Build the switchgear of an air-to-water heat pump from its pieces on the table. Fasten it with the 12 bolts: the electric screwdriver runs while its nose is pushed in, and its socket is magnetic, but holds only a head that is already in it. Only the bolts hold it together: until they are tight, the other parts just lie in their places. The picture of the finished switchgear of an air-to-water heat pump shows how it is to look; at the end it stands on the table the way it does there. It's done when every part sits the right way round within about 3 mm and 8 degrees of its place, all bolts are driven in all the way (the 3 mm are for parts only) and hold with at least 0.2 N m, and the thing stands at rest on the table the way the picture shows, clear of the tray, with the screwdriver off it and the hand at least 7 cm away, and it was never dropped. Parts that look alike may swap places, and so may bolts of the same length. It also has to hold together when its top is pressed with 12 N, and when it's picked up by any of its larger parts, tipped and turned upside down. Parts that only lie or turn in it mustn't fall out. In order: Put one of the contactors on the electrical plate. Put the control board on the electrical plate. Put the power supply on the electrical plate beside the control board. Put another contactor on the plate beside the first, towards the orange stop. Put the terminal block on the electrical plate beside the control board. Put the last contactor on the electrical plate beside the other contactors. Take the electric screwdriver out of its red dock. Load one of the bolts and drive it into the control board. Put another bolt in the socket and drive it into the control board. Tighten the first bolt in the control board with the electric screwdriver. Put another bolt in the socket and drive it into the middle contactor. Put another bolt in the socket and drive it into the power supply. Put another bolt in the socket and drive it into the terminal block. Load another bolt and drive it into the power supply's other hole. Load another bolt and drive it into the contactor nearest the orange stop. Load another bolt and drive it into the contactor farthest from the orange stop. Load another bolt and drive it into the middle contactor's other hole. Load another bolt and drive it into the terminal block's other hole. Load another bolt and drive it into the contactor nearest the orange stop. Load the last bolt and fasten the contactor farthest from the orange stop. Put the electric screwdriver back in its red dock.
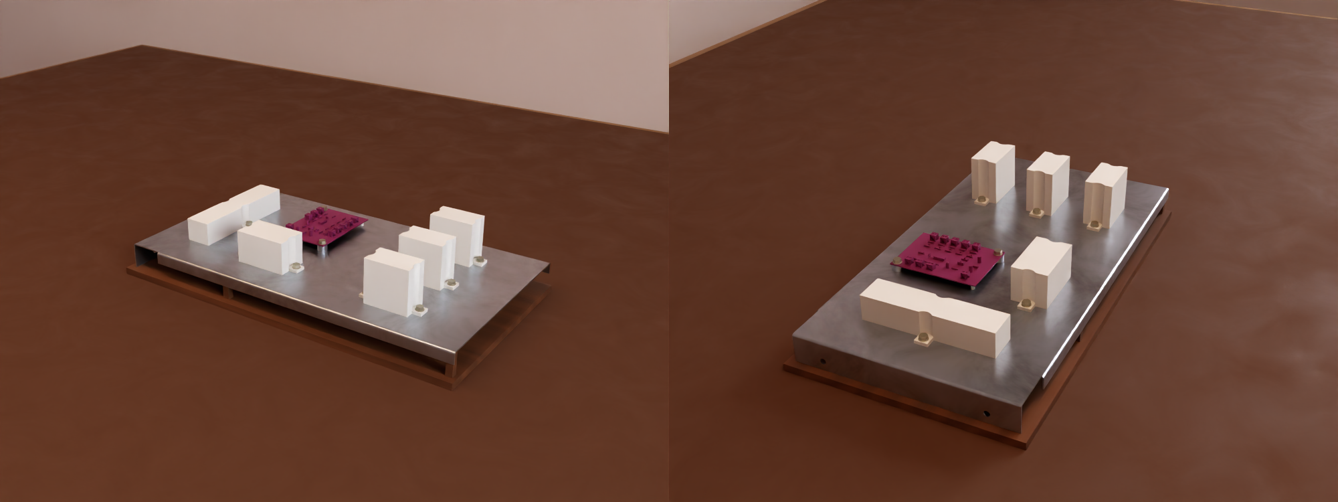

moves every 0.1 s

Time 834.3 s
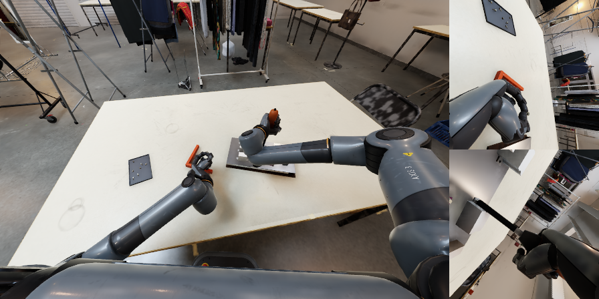C551 R562612374597507523477505597000t538557606i524537570m506536569r488533564e592563300 L486625348542487590568439459000t517460607i524450608m506456565r487458558e412615246

R500505499i500509487m501510489r500511488
Ri500509487m501510489r500511488
R500504500i500509487m501510489r500511488
Ri500509486m501510489r500511488
Ri500509487m501510489r500511488
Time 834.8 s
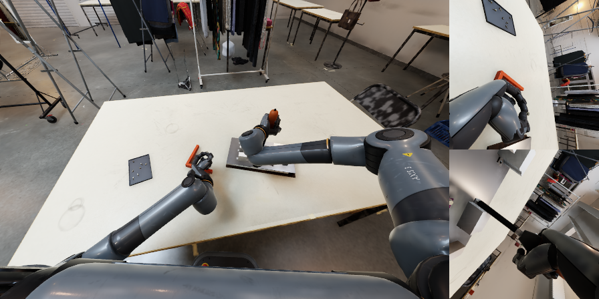C551 R562612374597507523477505597000t538557606i524537570m506536569r488533564e592563300 L486625348542487590568439459000t517460607i524450608m506456565r487458558e412615246

Ri500509487m501510489r500511488
Ri500509487m501510489r500511488
Ri500509487m501510489r500511488
Ri500509487m501510489r500511488
Ri500509487m501510489r500511488
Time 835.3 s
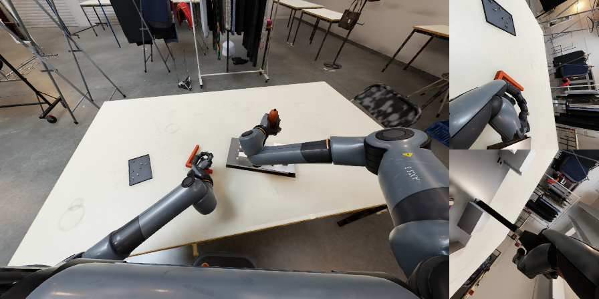C551 R562612374597507523477505597000t538557606i524537570m506536569r488533564e592563300 L486625348542487590568439459000t517460607i524450608m506456565r487458558e412615246

Ri500509487m501510489r500511488
Ri500509487m501510489r500511488
R500504499i500509487m501510489r500511488
Ri500509486m501509488r500511488
Ri500509486m501509488r500511488
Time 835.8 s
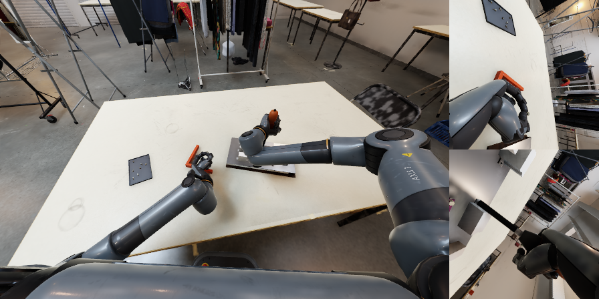C551 R562613374597507523477505597000t538557606i524537570m506536569r488533564e592563300 L486625348542487590568439459000t517460607i524450608m506456565r487458558e412615246

R501504500i500509487m501510489r500511488
Ri500509487m501510489r500511488
Ri500509487m501510489r500511488
R500503500i500509487m501510489r500511488
Ri500509487m501510489r500511488
